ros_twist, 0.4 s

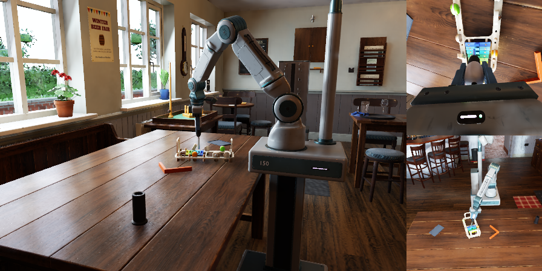R -164 -466 183, -24 -6 -97, 92 30 -25, 34. Base. Camera 1313 100 444, -92 -34 -19, -34 94 0

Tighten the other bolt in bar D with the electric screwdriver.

twist: {linear: {x: 0.021, y: -0.006, z: 0.005}, angular: {x: 0.14, y: -0.49, z: 0.00}}
gripper: {position: 0.000}
cmd_vel: {linear: {x: 0.000, y: 0.000}, angular: {z: 0.000}}
